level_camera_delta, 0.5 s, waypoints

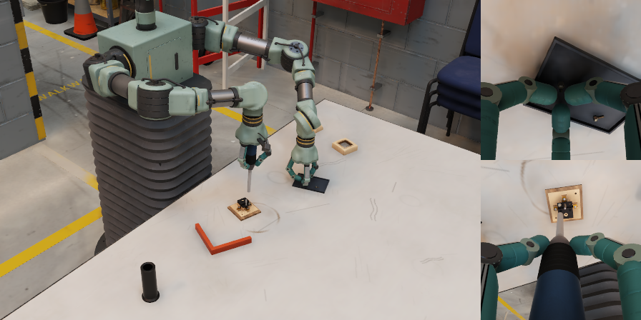R 46 1004 1475, -2 100 7, -100 -2 6, 24, tips 0 -21 145, 16 9 144, -18 10 145. L 236 1196 1640, 1 100 -7, 80 3 59, 10, tips 0 13 133, 11 -6 133, -12 -7 133. Base. Camera 1204, 1 56 83, 100 -2 0

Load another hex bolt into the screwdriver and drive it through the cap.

R500499500500500500485t499520490i479488486m523484485 L499506500500499500499t500500500i500500500m501500500 B500500500
